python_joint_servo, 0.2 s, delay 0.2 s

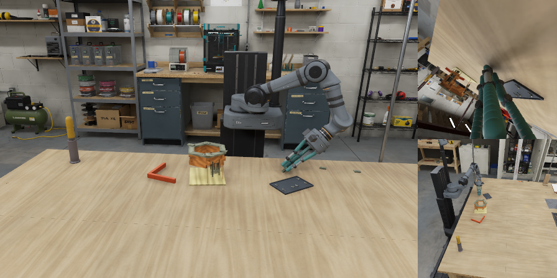R joints -23 -43 56 102 -49 79 -125, 394 190 28, 12 -72 -68, -11 67 -73, 20. Torso joints 680. Base. Camera 1678 -31 595, -94 -9 -33, -10 100 0
arm.servo_j([-0.405, -0.742, 0.969, 1.789, -0.851, 1.374, -2.182])
arm.gripper.move(0.020)
torso.move(0.680)
base.move(0.000, 0.000, 0.000)

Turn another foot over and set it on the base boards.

arm.servo_j([-0.245, -0.854, 0.774, 1.986, -0.691, 1.037, -2.136])
arm.gripper.move(0.016)
